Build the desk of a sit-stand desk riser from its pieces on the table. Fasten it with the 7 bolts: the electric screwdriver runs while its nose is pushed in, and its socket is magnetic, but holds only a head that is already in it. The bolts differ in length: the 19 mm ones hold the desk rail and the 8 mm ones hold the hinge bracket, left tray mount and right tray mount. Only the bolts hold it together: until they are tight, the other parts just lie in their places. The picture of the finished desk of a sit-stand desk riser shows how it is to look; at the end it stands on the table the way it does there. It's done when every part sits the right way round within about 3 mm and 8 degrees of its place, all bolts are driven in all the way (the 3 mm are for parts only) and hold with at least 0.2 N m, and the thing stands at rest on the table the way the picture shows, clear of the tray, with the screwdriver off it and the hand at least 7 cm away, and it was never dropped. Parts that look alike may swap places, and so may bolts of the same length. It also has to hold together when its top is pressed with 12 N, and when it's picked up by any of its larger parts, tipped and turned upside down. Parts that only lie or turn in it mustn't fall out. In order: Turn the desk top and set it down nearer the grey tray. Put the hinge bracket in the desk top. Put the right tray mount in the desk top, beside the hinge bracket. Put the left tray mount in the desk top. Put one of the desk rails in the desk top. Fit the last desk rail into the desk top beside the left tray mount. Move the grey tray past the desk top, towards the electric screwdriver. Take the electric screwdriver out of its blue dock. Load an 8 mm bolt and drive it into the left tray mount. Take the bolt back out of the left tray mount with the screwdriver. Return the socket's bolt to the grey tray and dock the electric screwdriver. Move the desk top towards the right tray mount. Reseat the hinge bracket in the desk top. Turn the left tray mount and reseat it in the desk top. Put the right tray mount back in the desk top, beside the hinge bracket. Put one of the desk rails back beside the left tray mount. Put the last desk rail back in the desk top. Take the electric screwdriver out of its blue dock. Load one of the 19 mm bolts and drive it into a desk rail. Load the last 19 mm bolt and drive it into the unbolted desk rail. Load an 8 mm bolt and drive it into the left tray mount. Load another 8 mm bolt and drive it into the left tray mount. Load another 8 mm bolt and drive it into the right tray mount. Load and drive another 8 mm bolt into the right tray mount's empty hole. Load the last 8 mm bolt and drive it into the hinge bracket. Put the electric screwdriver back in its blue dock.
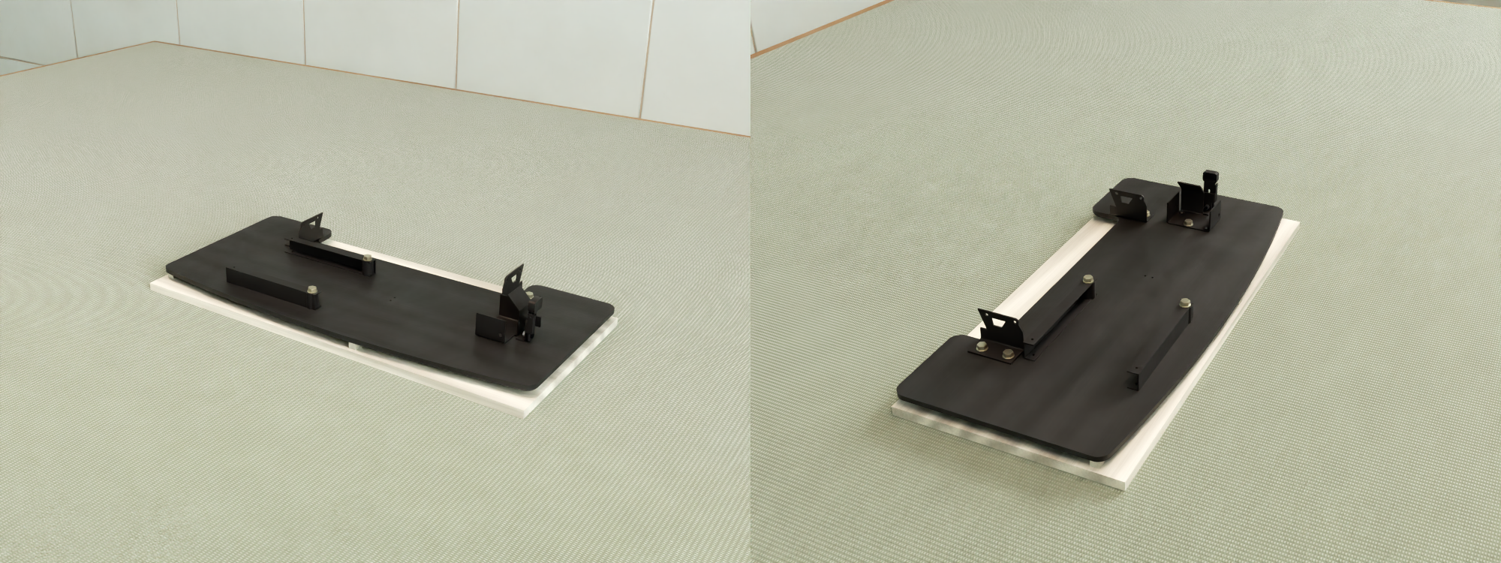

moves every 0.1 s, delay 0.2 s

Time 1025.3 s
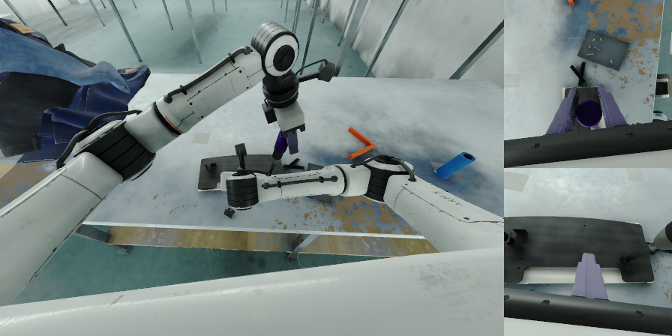C554 R497627335504576565600500494000e570577299 L529592336530594512518507402037e445554297 E494554

hold
hold
hold
hold
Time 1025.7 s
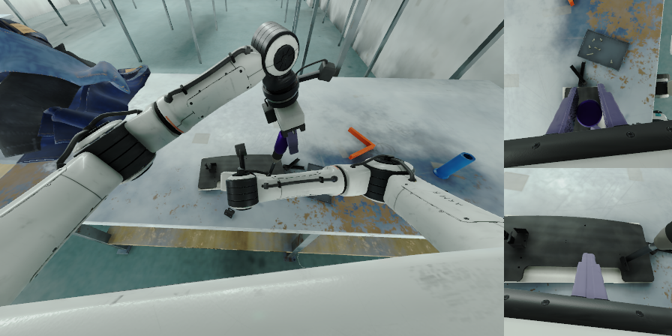C554 R497627335504576565600500494000e570577299 L529592336530595512518507402037e445553297 E494554

hold
hold
hold
hold
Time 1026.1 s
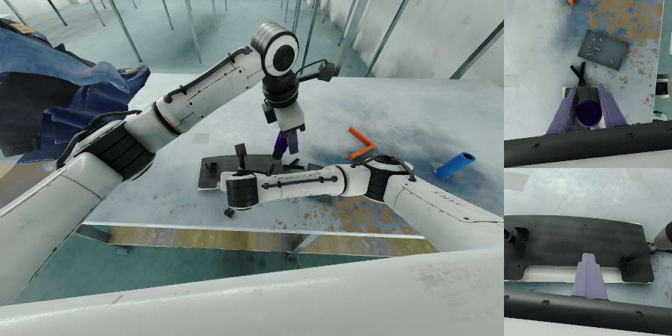C554 R497627335504576565600500494000e570577299 L529592336531594512518507402037e445554297 E494554

hold
hold
hold
hold
